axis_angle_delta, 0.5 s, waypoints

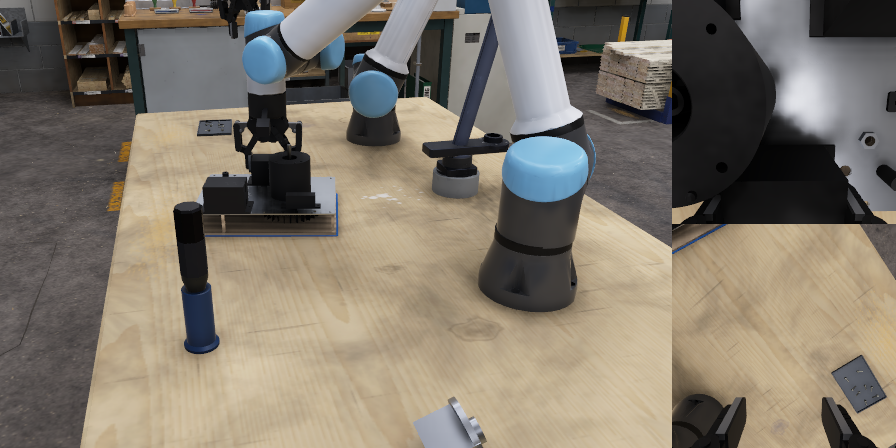R 399 -391 303, -1 -1 -100, 78 -63 0, 60. L 402 -35 84, 1 0 -100, 97 -24 1, 70. Camera 562 1199 510, -22 -88 -41, -97 24 0

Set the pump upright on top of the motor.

right position: 0.0 0.0 0.0
left position: 0.0 0.0 -0.1; rotation: 0.06 0.36 0.93 0.1; gripper: 8.0
